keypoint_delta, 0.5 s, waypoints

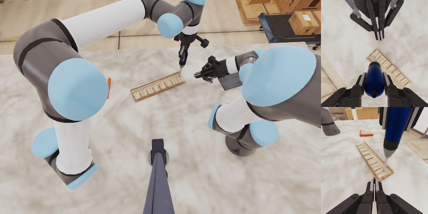R 204 726 513, -80 59 9, 12 0 99, 2. L 114 628 566, -1 100 0, -37 0 -93, 36. Camera 841, 0 91 41, 100 0 0

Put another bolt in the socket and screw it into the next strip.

R500500500501500505500500496 L463501484532502520524493502
